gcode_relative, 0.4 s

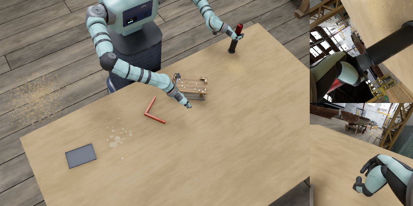R 647 0 123, 7 50 -86, 100 -3 7, 5, tips 15 27 90, 15 52 92, 5 36 62. L 415 564 130, 23 92 -31, -97 22 -5, 0, tips 12 -35 102, 17 -39 103, 4 -34 101. Base. Camera 1263 -579 1492, -44 27 -86, 51 86 0

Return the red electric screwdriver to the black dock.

T1 G91 G1 X0.4 Y0.3 Z-0.3
T2 G91 G1 X0.6 Y0.7 Z3.3
